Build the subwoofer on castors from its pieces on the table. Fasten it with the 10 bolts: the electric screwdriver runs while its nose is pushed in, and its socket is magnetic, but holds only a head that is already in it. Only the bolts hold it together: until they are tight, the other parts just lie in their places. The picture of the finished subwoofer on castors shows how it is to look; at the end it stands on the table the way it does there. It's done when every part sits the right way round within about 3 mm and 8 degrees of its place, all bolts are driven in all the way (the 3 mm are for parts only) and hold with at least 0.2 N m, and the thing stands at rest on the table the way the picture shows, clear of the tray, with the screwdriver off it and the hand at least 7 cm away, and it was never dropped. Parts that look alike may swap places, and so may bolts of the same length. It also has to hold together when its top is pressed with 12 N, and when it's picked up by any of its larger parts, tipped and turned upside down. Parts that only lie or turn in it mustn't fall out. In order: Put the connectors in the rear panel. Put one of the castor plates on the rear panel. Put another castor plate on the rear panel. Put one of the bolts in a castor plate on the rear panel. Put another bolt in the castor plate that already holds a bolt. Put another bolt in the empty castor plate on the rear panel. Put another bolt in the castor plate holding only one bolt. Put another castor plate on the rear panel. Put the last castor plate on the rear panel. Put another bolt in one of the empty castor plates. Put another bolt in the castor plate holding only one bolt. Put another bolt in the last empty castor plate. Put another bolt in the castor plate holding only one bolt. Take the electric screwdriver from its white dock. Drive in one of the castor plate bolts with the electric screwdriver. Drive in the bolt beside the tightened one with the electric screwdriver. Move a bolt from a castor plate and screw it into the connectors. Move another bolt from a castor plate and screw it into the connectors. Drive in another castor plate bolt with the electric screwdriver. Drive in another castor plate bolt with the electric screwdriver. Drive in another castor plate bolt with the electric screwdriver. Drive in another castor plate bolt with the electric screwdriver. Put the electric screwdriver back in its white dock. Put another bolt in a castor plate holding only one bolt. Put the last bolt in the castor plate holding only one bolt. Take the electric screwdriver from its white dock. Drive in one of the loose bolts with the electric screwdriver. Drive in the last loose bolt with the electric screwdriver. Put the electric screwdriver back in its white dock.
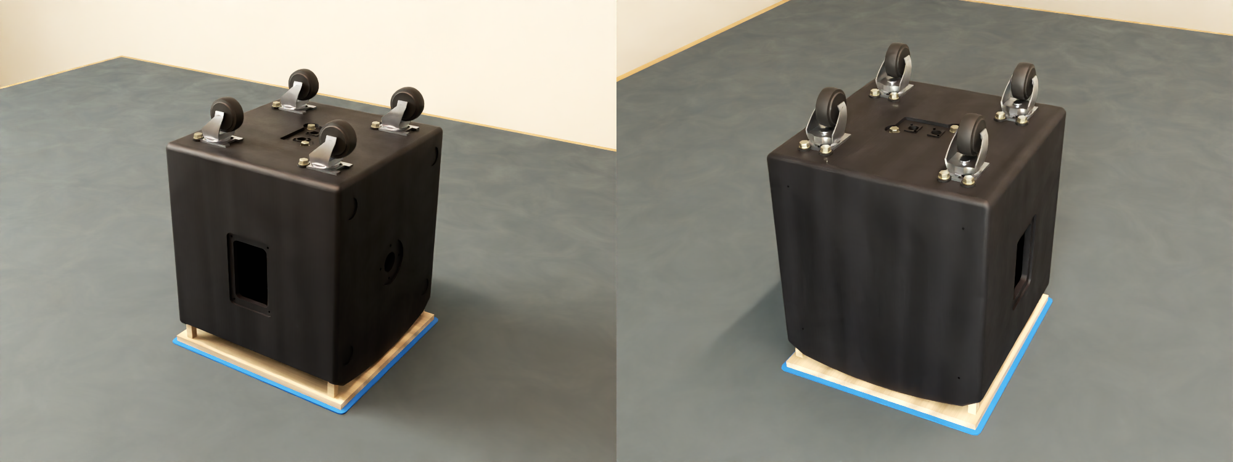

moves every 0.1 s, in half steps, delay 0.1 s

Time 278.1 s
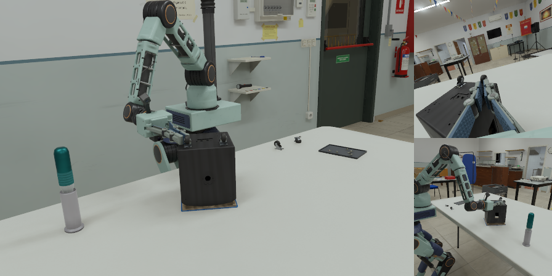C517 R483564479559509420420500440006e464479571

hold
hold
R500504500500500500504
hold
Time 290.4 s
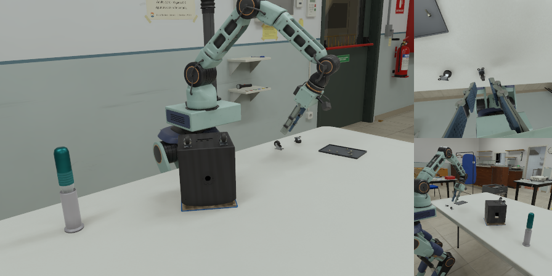C517 R578590581458583537437503422034e548477591

R496538502507500510500
R488530509502500504500
R490514509
hold
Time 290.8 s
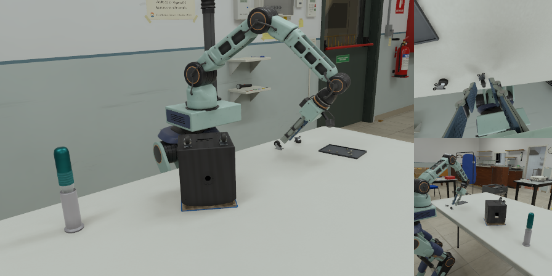C517 R577598581450576542437501423034e555487587

R500500500
hold
hold
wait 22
R498502502
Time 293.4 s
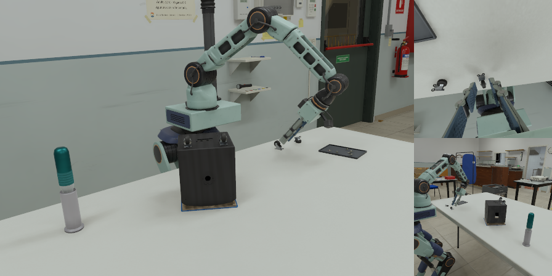C517 R577599581451576541437501423034e555487587

R494504504
R494504506
R494506506
R492506506
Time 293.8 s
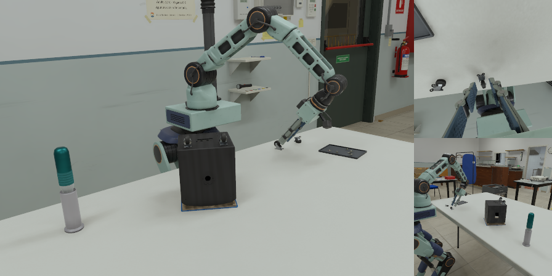C517 R576599582451576541437501423034e555487587

R492504506
R494504504
R494506504
R492506506
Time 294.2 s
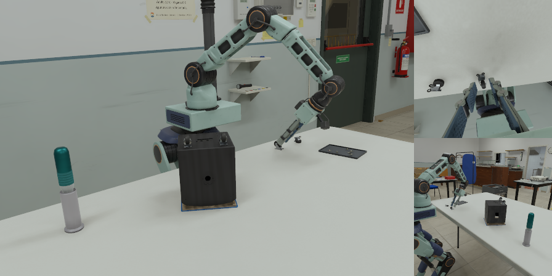C517 R574601584451576541437501423034e554486588

R492506506
R492506506
R492506506
R494506504
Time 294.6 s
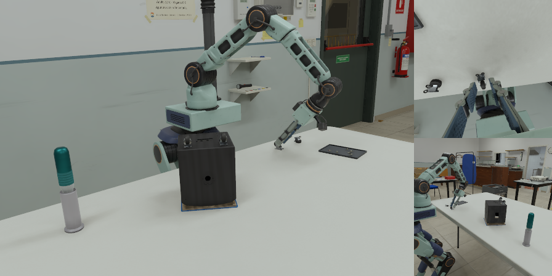C517 R572602585451576542437501423034e554485588

R494506504
R494506504
R494506504500502500500
R494508504
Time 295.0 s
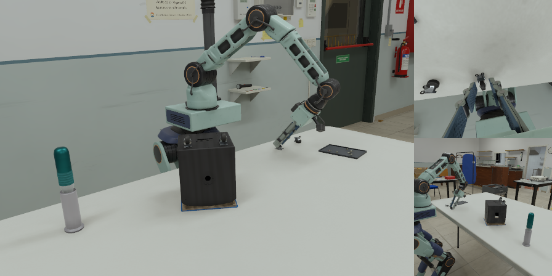C517 R571603586451576542436501423034e554485588

R496510502
R500510502
R500508500
R500504500
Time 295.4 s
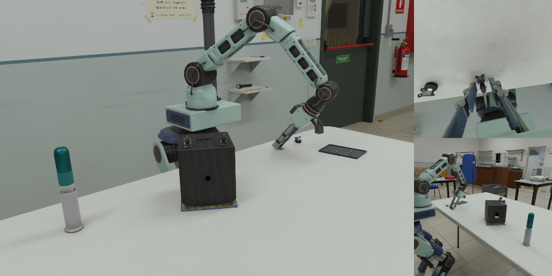C517 R571605587451576542436501423034e554486587

R500504500
hold
R500502500
R500502500
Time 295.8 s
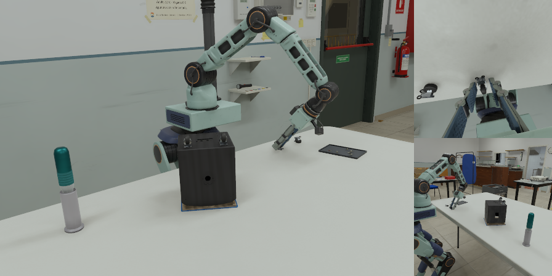C517 R571606587451576542436501423034e554487587

R500504500
R500504500
R500500500
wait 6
R500500500500500500466
hold
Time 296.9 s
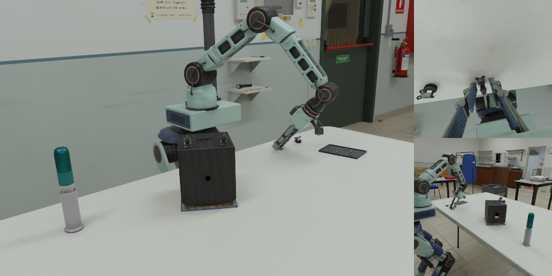C517 R571606587451576542436501423034e554487587

hold
hold
hold
hold
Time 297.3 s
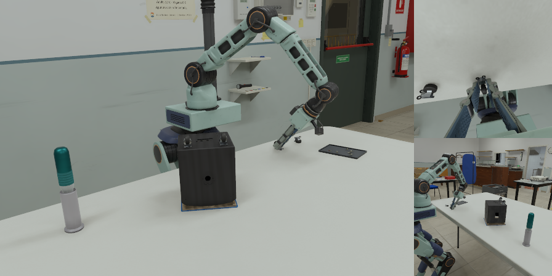C517 R571606587451576542436501423019e554487587

hold
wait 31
R500494500
R500480498
R495464490498498498500
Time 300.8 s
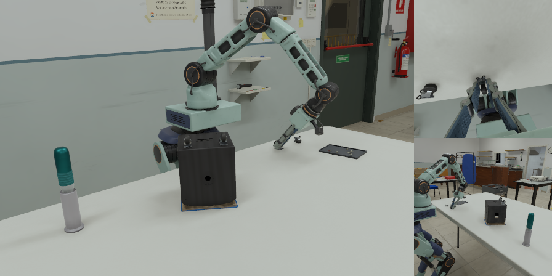C517 R571606587451576542436501423019e554486587

R487452475492492496500
R478448459484488493500
R473450449478484491500
R469454442474480493500
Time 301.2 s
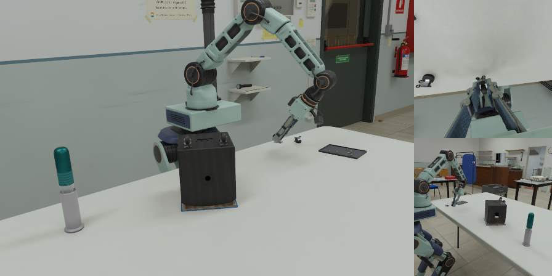C517 R567595580452582532441497419019e546474593

R469458442474478493500
R469462442474476493500
R471464445474476493500
R473466449474474495500
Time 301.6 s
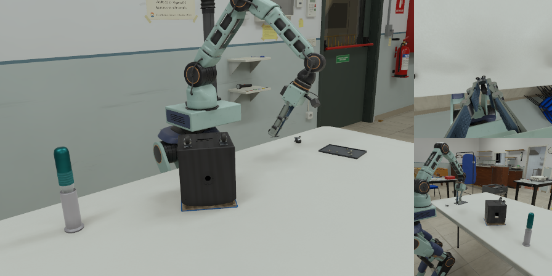C517 R561586566455589507455484412019e537464601

R473468451474474497500
R471470451476472499500
R471472451476472499500
R473474451478470501500
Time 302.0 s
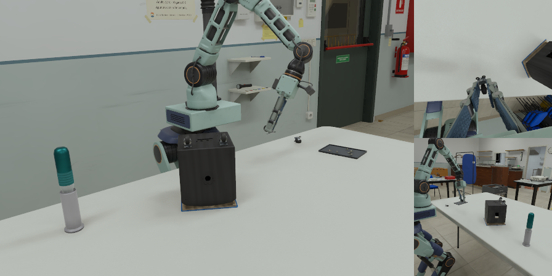C517 R556580556458589484470470410019e532459607

R474474453478470503500
R474474453478470505500
R476474455480470505500
R476474455482468507500
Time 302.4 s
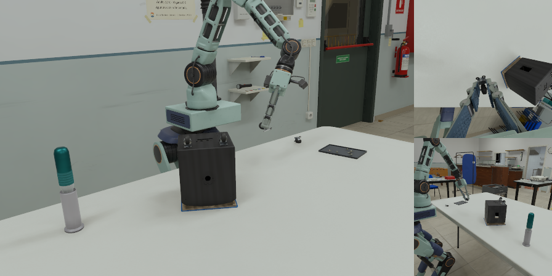C517 R550574546463584461491455411019e525454613

R476474457482468509500
R474474459484468509500
R474474459487468511500
R476474457487468513500
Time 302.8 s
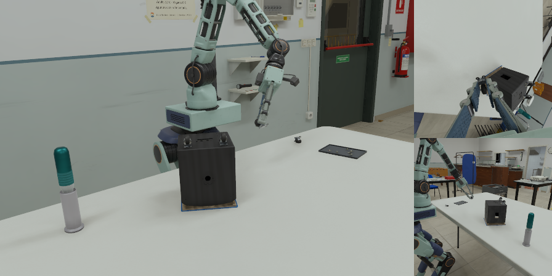C517 R544568535471576441518444419019e516451618

R476474453487466515500
R474476455489468515500
R472476457491468516500
R472476457493468516500
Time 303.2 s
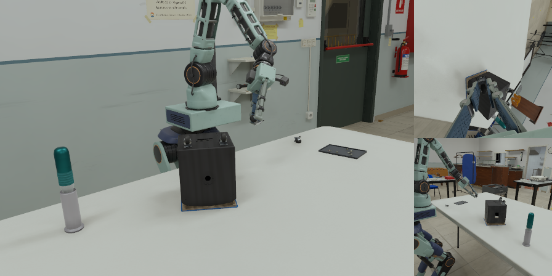C517 R539562525480567429543440432019e511449620

R468476456495468518500
R468476456495470518500
R468474454497470520500
R466474454499470520500
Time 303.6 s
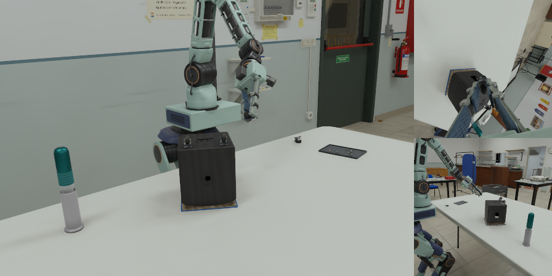C517 R533558516488563423563445445019e506449621

R464474456501470522500
R462474458501470522500
R458476458503472522500
R454480458503472522500
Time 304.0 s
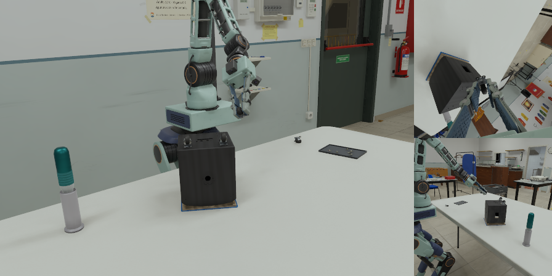C517 R525552505497562422584459464019e501448622

R448482459505472522500
R450484467507476520500
R463490480505484514500
R476496491503490510500
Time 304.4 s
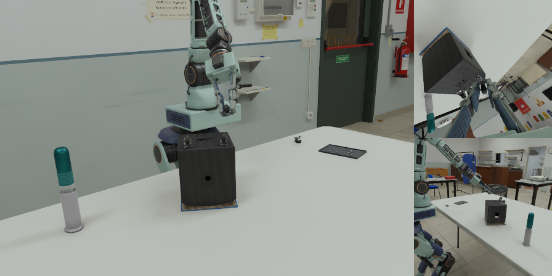C517 R515549498502565424594472479019e500448620

R480500495502494508500e514500499
R480496493502494508500e524502501
R482494493502492508500e528502499
R472496493505492510500
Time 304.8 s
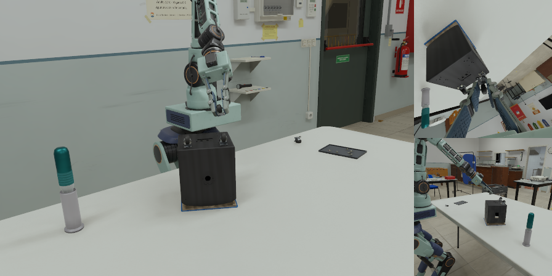C517 R510548496503567426597479485019e502448620

R450502497507486516500
R430510504511480519500
R418516506513480519500
R426524508513482519500
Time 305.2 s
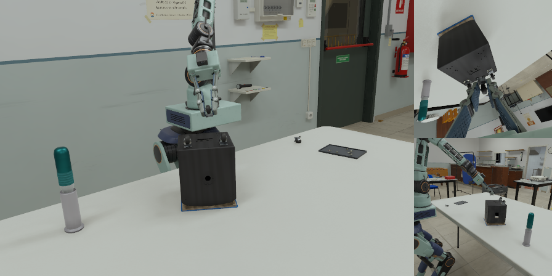C517 R500548496503571430599490495019e506449618

R444532507509488514500
R458538506505494510500
R476538505502498506500
R492532502
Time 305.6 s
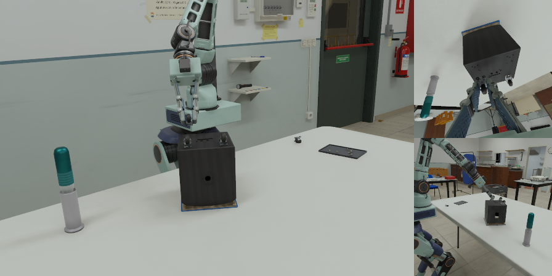C517 R487556497502576435600501505019e508451610

R498518500
hold
hold
hold
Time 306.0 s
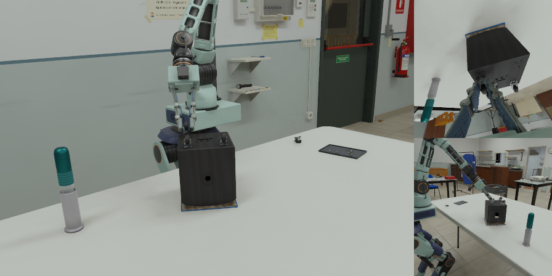C517 R486559498502576435600502505019e509451608

hold
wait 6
R500502500
R500506500
R500508500
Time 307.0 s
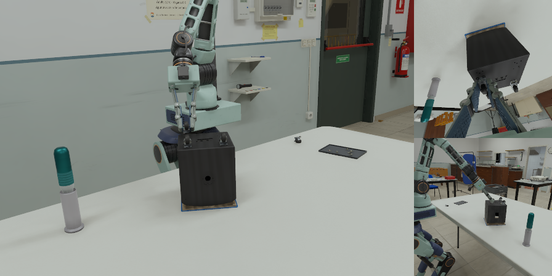C517 R486560498502576435600502505019e509451608

R500508502
R500510502
R500510500
R500508500
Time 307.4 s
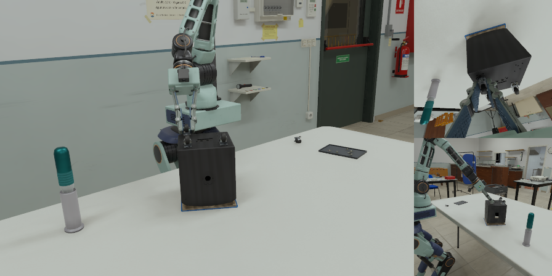C517 R486562498502576435600502505019e509452607

R500506500
R500504502
R500504502
hold
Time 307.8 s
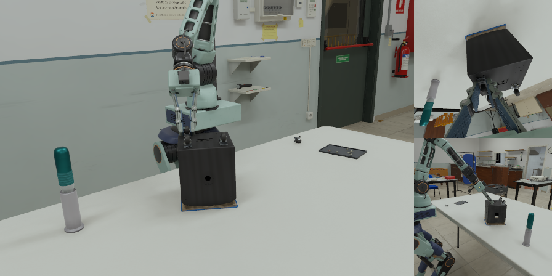C517 R486563498502576435600502505019e509452606

R500504498
R500504498
R500506498
R500500498
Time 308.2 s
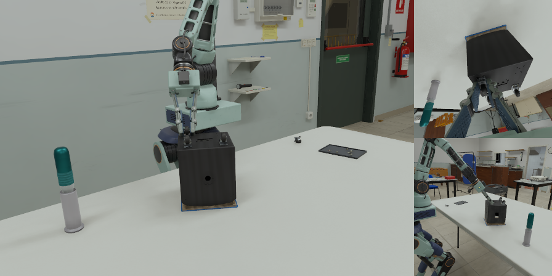C517 R486563498502576435600502505019e509452606

hold
hold
hold
hold
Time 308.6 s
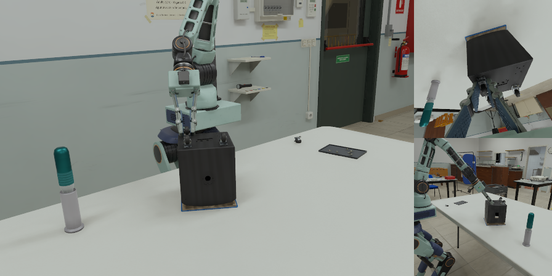C517 R486563498502576436600502505019e509452606

hold
hold
hold
R500502498500500500515
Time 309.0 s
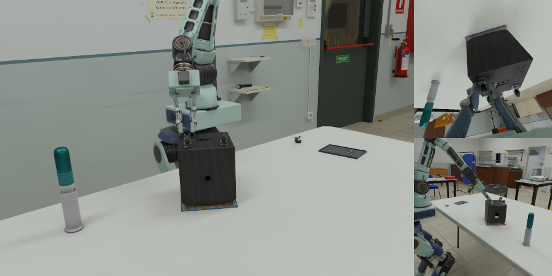C517 R486563498502576436600502505019e509452606

R500502498500500500511
hold
R500500500
hold
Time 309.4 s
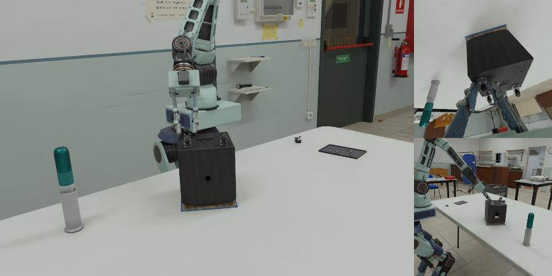C517 R486563498502576436600502505030e509452606

hold
hold
hold
hold
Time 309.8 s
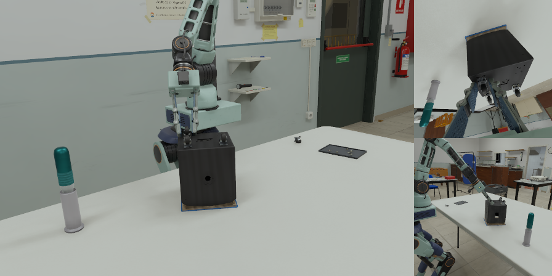C517 R486563498502576436600502505030e509452606

hold
hold
hold
hold
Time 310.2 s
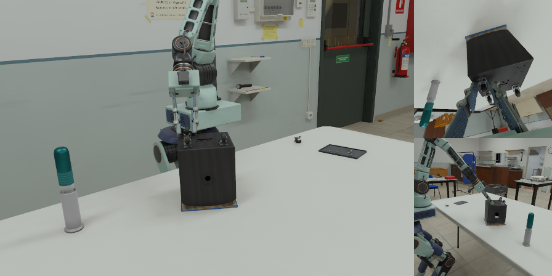C517 R486563498502576436600502505030e509452606

hold
hold
hold
hold
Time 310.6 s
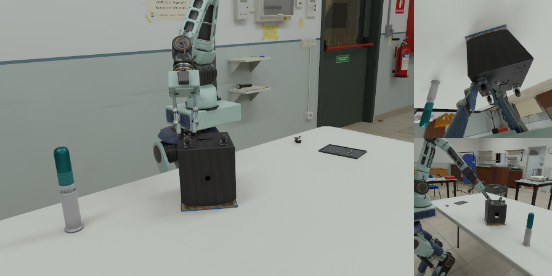C517 R486563498502576436600502505030e509452606

hold
hold
hold
hold
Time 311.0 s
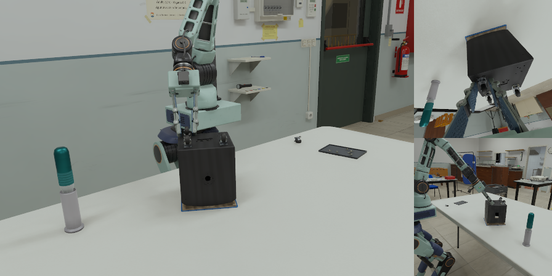C517 R486563498502576436600502505030e509452606

hold
hold
hold
hold
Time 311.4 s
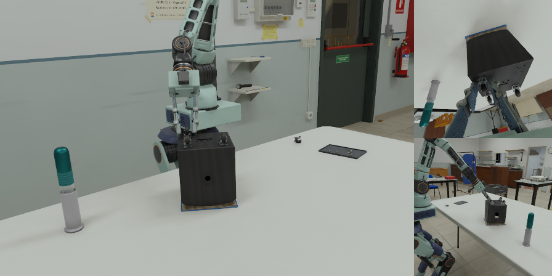C517 R486563498502576436600502505030e509452606

hold
hold
hold
hold
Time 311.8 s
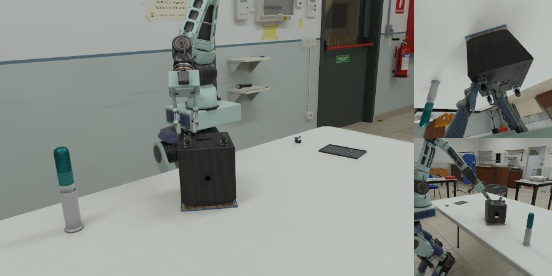C517 R486563498502576436600502505030e509452606

hold
hold
hold
hold
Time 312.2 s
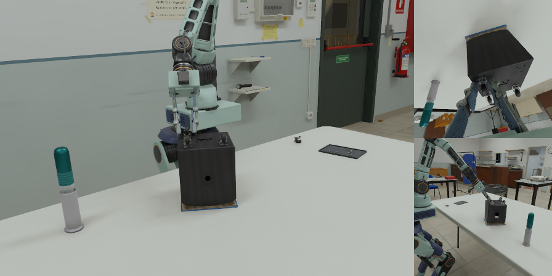C517 R486563498502576436600502505030e509452606

hold
hold
hold
hold
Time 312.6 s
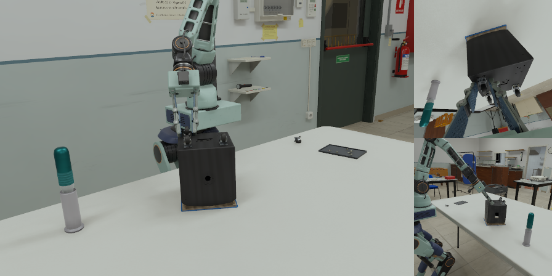C517 R486563498502576436600502505030e509452606

hold
hold
hold
hold
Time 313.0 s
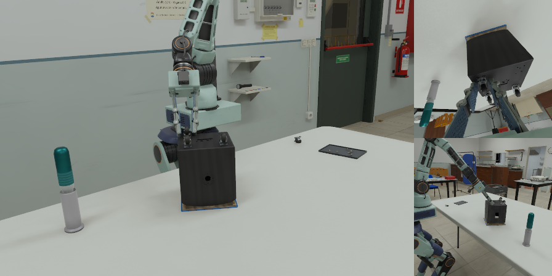C517 R486563498502576436600502505030e509452606

hold
hold
hold
hold
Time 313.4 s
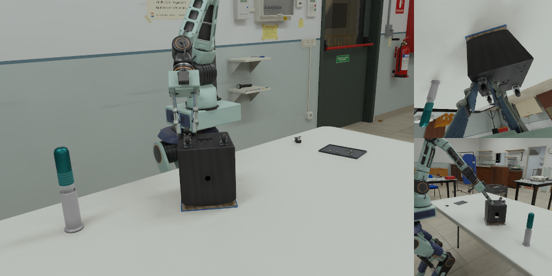C517 R486563498502576436600502505030e509452606

hold
hold
hold
hold
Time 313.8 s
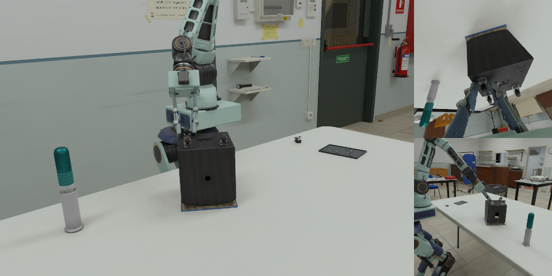C517 R486563498502576436600502505030e509452606

hold
hold
hold
hold
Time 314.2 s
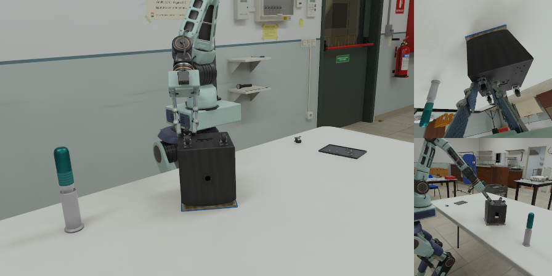C517 R486563498502576436600502505030e509452606

hold
hold
hold
hold
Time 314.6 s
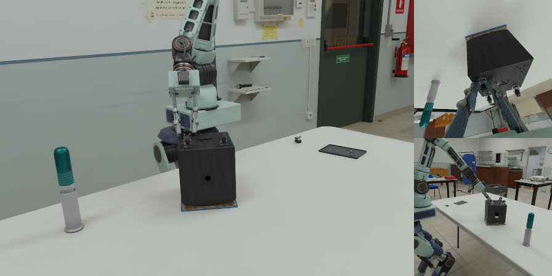C517 R486563498502576436600502505030e509452606

hold
hold
hold
hold
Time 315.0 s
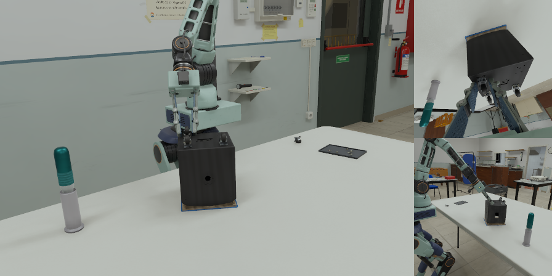C517 R486563498502576436600502505030e509452606

hold
hold
hold
hold
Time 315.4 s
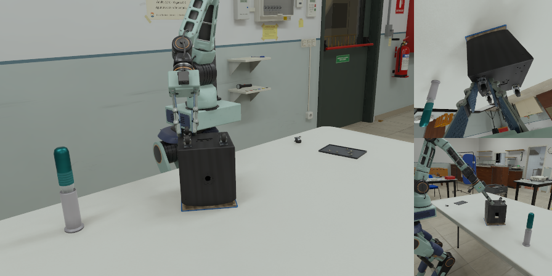C517 R486563498502576436600502505030e509452606

hold
hold
hold
hold
